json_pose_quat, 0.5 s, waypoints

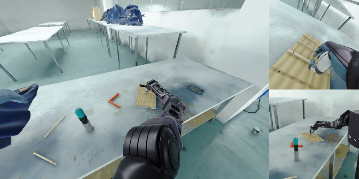R 200 -747 38, 19 -3 -98, 12 -99 6, 5, tips 15 27 90, 15 52 92, 5 37 61, -8 34 55, -18 33 49. Base. Head -70 39. Camera 78 -85 605, 26 -73 -63, -94 -33 0
{"arm": {"position": [0.200, -0.747, 0.038], "rotation": [0.022, 0.993, 0.062, 0.096], "gripper": 0.005, "thumb": [0.015, 0.027, 0.090], "index": [0.015, 0.052, 0.092], "middle": [0.005, 0.037, 0.061], "ring": [-0.008, 0.034, 0.055], "little": [-0.018, 0.033, 0.049]}, "base": [0.000, 0.000, 0.000], "head": [-1.230, 0.682]}

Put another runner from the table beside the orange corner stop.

{"arm": {"position": [0.200, -0.747, 0.178], "rotation": [-0.004, 0.992, 0.059, 0.113], "thumb": [0.015, 0.026, 0.090], "middle": [0.005, 0.037, 0.062], "ring": [-0.008, 0.034, 0.056]}, "head": [-1.228, 0.682]}
